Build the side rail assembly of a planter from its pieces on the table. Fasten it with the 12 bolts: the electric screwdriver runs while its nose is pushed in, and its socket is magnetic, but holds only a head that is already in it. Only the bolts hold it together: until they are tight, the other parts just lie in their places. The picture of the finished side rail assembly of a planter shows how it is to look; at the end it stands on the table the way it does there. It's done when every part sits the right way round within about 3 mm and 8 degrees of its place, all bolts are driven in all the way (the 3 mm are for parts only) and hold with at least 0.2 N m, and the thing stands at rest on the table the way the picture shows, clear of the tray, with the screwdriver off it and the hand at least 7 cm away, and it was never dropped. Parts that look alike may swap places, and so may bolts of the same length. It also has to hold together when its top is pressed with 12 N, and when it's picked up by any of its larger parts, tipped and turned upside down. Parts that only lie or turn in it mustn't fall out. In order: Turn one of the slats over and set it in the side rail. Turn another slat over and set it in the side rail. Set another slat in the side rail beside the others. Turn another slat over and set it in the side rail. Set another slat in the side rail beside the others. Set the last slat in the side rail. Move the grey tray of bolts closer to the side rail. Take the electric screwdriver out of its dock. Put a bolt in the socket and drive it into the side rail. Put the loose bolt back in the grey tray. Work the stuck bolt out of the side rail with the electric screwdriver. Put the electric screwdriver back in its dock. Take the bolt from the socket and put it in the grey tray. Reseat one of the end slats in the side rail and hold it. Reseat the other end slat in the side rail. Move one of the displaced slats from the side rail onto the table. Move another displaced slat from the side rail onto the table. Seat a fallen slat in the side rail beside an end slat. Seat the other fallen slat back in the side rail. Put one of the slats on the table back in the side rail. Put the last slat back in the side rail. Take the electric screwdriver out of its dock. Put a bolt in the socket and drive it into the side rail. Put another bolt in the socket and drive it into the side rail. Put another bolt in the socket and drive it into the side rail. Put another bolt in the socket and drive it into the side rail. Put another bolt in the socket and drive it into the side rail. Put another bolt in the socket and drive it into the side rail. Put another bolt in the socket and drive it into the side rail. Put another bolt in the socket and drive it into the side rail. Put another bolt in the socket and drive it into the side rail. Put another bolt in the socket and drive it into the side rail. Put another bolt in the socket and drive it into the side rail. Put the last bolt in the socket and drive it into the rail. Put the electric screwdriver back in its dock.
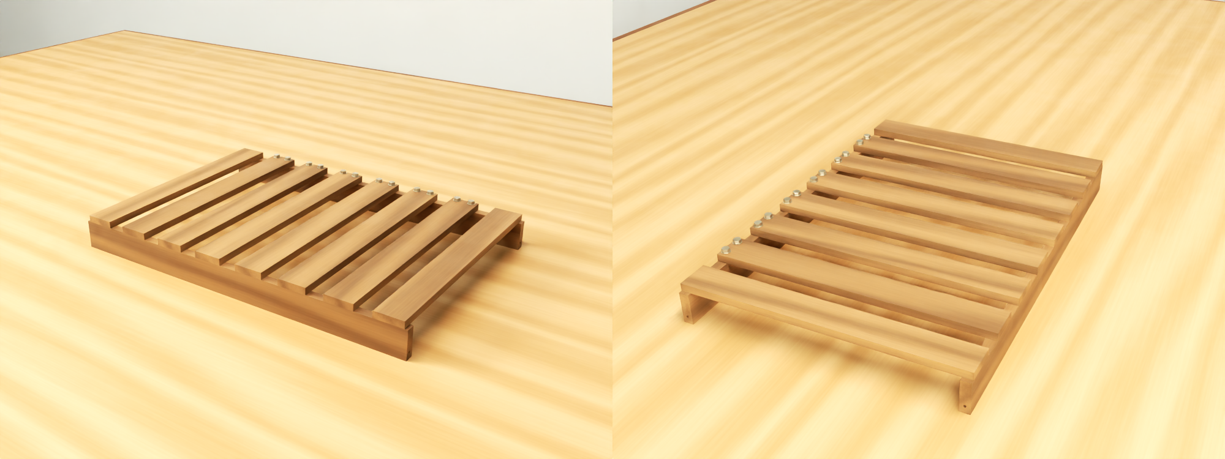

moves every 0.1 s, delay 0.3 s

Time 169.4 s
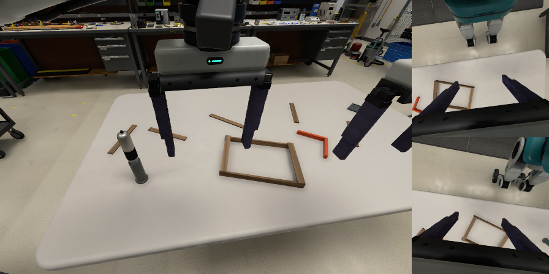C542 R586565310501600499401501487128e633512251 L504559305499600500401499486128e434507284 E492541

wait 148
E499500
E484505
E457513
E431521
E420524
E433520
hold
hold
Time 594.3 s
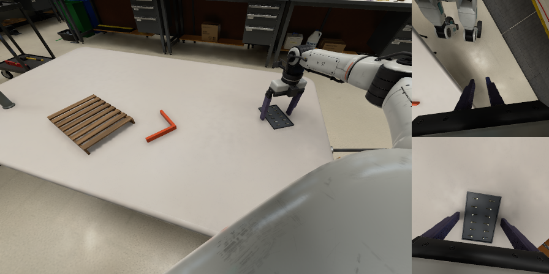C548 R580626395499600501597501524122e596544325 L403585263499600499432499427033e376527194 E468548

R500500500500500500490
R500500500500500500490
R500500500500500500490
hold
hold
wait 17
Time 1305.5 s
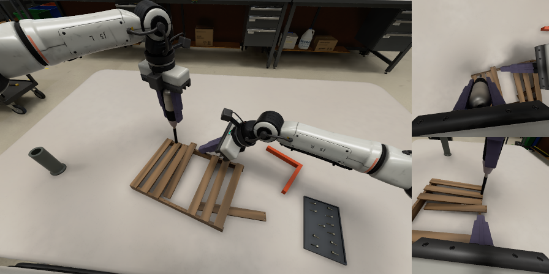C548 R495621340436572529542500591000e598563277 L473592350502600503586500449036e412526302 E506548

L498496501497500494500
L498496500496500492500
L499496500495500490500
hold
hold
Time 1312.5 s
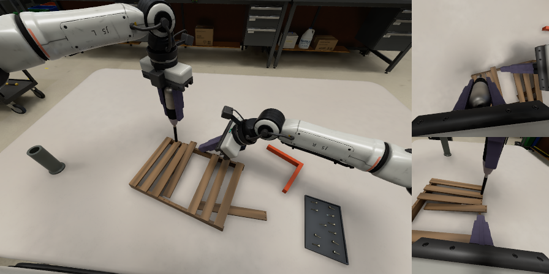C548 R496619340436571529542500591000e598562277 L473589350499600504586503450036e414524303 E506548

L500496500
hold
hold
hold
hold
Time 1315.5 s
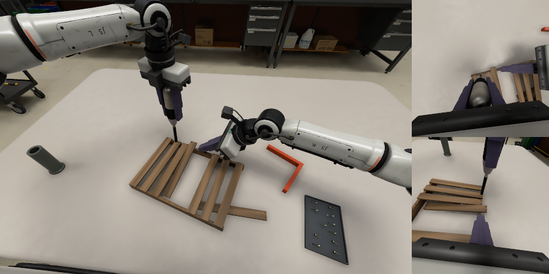C548 R495619340436572529542500591000e598562277 L473590350502600503587500450036e413524302 E506548

hold
hold
hold
hold
hold
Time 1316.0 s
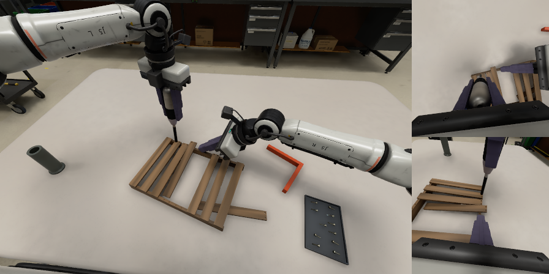C548 R495619340436572529542500591000e598562277 L473590350502600503587500450036e413524302 E506548

hold
hold
hold
hold
hold
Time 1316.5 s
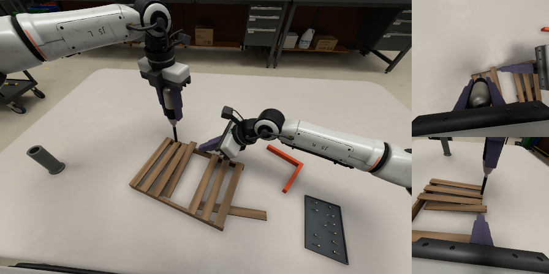C548 R495619340436572529542500591000e598562277 L473590350502600503587500450036e413524302 E506548

hold
hold
hold
hold
hold
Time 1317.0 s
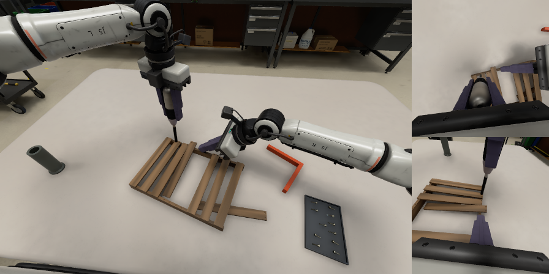C548 R495619340436572529542500591000e598562277 L473590350502600503587500450036e413524302 E506548

hold
hold
hold
hold
hold
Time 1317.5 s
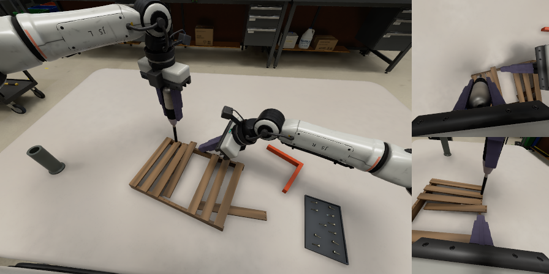C548 R495619340436572529542500591000e598562277 L473590350502600503587500450036e413524302 E506548

hold
hold
hold
hold
hold
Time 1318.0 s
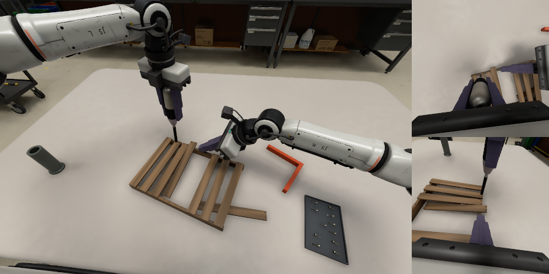C548 R496619340436572529542500591000e598562277 L473590350502600503587500450036e413524302 E506548

hold
hold
hold
hold
hold
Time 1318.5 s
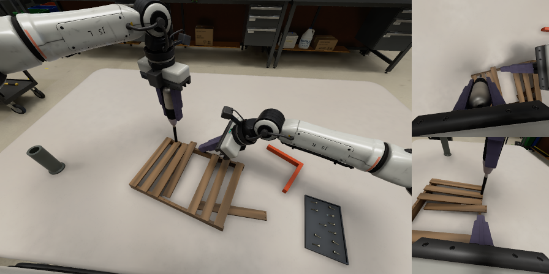C548 R495619340436572529542500591000e598562277 L473590350502600503587500450036e413524302 E506548

hold
hold
hold
hold
hold
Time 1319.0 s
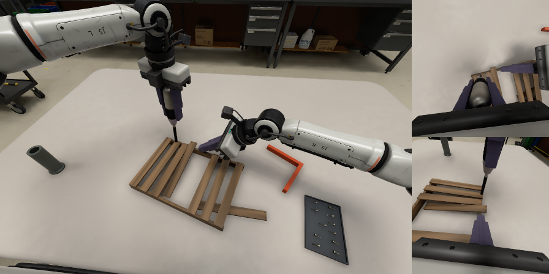C548 R495619340436572529542500591000e598562277 L473590350502600503587500450036e413524302 E506548

hold
hold
hold
hold
hold
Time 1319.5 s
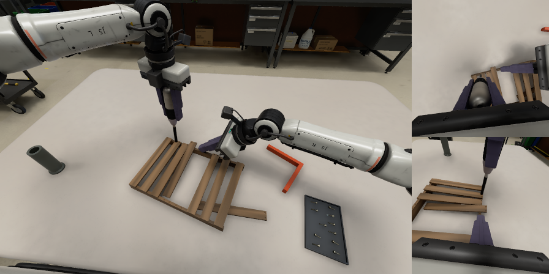C548 R495619340436572529542500591000e598562277 L473590350502600503587500450036e413524302 E506548

hold
hold
hold
hold
hold
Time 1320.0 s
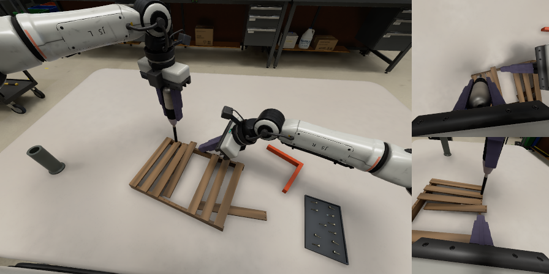C548 R495619340436572529542500591000e598562277 L473590350502600503587500450036e413524302 E506548

hold
hold
hold
hold
hold
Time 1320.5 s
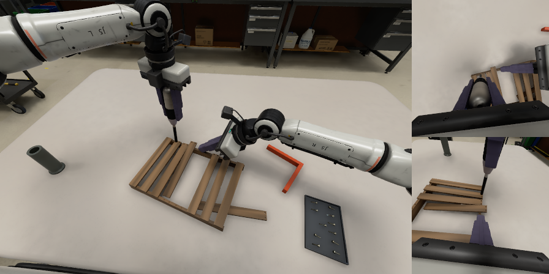C548 R495619340436572529542500591000e598562277 L473590350502600503587500450036e413524302 E506548

hold
hold
hold
hold
hold
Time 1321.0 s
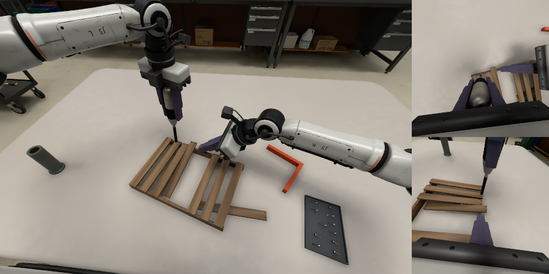C548 R495619340436572529542500591000e598562277 L473590350502600503587500450036e413524302 E506548

hold
hold
hold
hold
hold
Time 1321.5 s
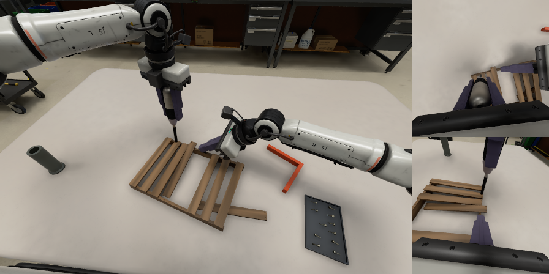C548 R496619340436572529542500591000e598562277 L473590350502600503587500450036e413524302 E506548

hold
hold
hold
hold
hold
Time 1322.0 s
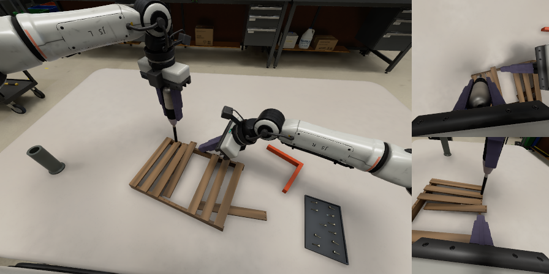C548 R496619340436572529542500591000e598562277 L473590350502600503587500450036e413524302 E506548

hold
hold
hold
hold
hold
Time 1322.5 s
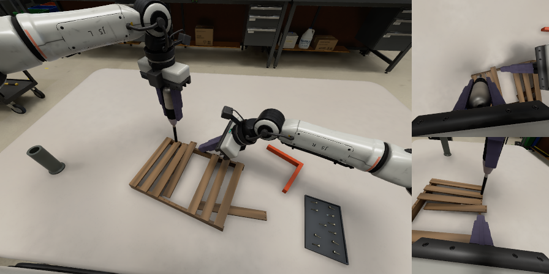C548 R495619340436572529542500591000e598562277 L473590350502600503587500450036e413524302 E506548

hold
hold
hold
hold
hold
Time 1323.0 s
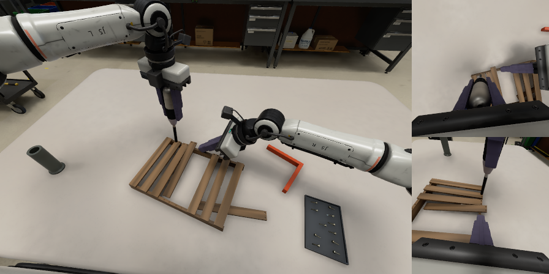C548 R496619340436572529542500591000e598562277 L473590350502600503587500450036e413524302 E506548

hold
hold
hold
hold
hold
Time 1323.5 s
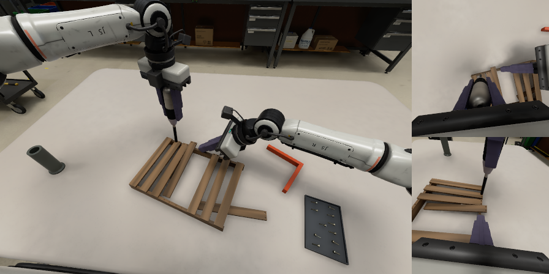C548 R496619340436572529542500591000e598562277 L473590350502600503587500450036e413524302 E506548

hold
hold
hold
hold
hold
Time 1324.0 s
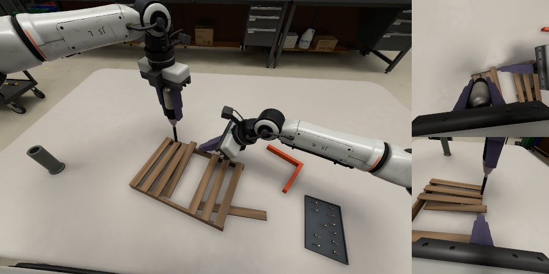C548 R496619340436572529542500591000e598562277 L473590350502600503587500450036e413524302 E506548

hold
hold
hold
hold
hold
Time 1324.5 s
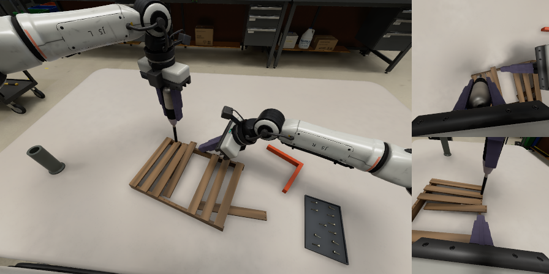C548 R495619340436572529542500591000e598562277 L473590350502600503587500450036e413524302 E506548

hold
hold
hold
hold
hold
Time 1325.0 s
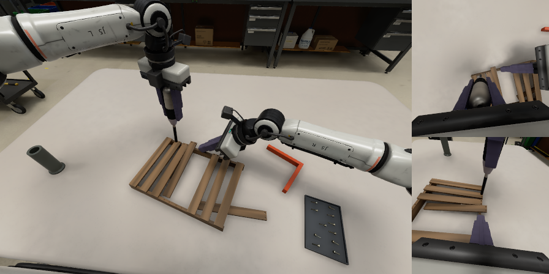C548 R496619340436572529542500591000e598562277 L473590350502600503587500450036e413524302 E506548

hold
hold
hold
hold
hold
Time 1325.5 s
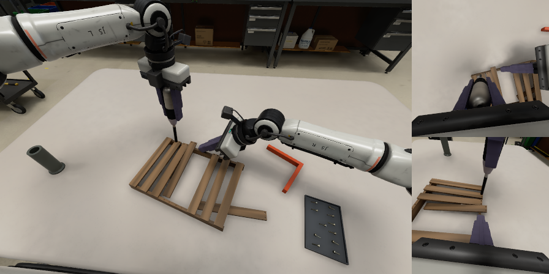C548 R495619340436572529542500591000e598562277 L473590350502600503587500450036e413524302 E506548

hold
hold
hold
hold
hold
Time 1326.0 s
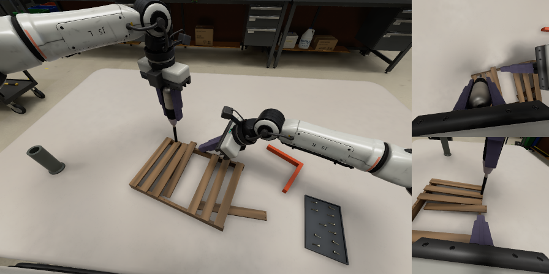C548 R496619340436572529542500591000e598562277 L473590350502600503587500450036e413524302 E506548

hold
hold
hold
hold
hold
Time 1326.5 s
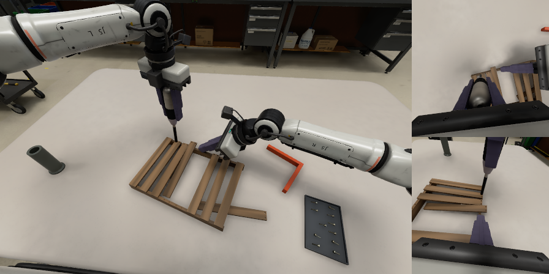C548 R496619340436572529542500591000e598562277 L473590350502600503587500450036e413524302 E506548

hold
hold
hold
hold
hold
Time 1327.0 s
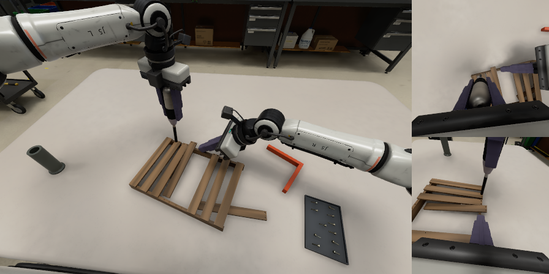C548 R496619340436572529542500591000e598562277 L473590350502600503587500450036e413524302 E506548

hold
hold
hold
hold
L501498500
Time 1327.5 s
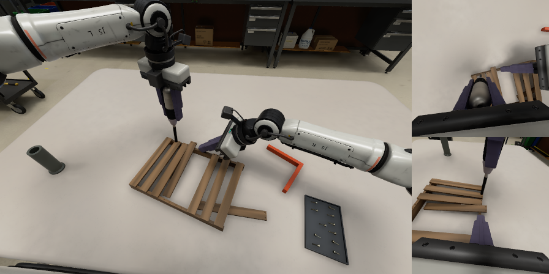C548 R496619340436572529542500591000e598562277 L473590350502600503587500450036e413524302 E506548

L501499500
L501500500
hold
hold
hold
